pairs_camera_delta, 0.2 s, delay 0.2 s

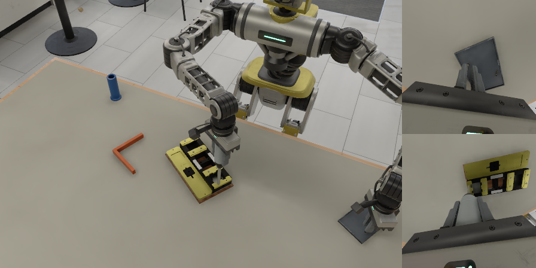R 59 68 1097, 0 68 73, -55 -61 56, 38. L 510 280 1101, 0 68 74, 2 -74 68, 10. Base. Camera 1799, 0 -68 -74

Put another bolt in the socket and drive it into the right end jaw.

R: position x=+0 y=+5 z=+6 rotation rx=-0.1 ry=+0.1 rz=-0.1 grip=-10 | L: position x=-1 y=+3 z=+1 rotation rx=+0.0 ry=+1.0 rz=+1.1 | base forward=+0 left=+0 turn_left=+0.0
